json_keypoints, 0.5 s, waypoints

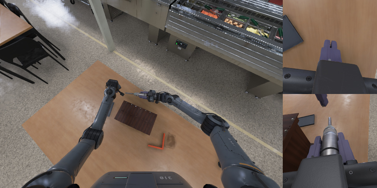R 527 0 152, 25 91 -32, 96 -26 0, 34. L 577 238 122, 18 14 -97, 64 -77 1, 2. Base. Head 0 68. Camera 217 0 937, 38 0 -93, 0 -100 0
{"right": {"points": [497.2, -109.4, 190.8, 501.1, 7.3, 152.3, 552.9, -6.8, 152.1]}, "left": {"points": [555.9, 221.2, 238.4, 584.2, 229.5, 121.6, 570.2, 246.3, 121.5]}, "base": [0.0, 0.0, 0.000], "head": [0.001, 1.186]}

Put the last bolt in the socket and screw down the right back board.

{"right": {"points": [497.3, -109.5, 191.1, 517.4, 2.9, 153.0, 536.7, -2.4, 152.9]}, "left": {"points": [572.6, 212.2, 221.4, 591.4, 219.1, 102.7, 574.1, 229.1, 102.2]}}
